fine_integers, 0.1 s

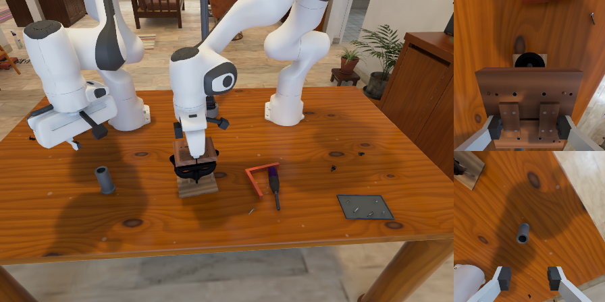R 519 -326 241, -1 -1 -100, 76 -65 0, 45. L 468 -46 167, 0 1 -100, 99 16 1, 65. Camera 1118 3 669, -78 6 -63, 7 100 1
51925,-32599,24087,28519,13128,-127,4487,46841,-4590,16686,-20317,-23892,-185,6453

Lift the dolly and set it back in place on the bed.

51928,-32599,24093,28518,13129,-126,4487,46840,-4589,16486,-20319,-23893,-187,5586
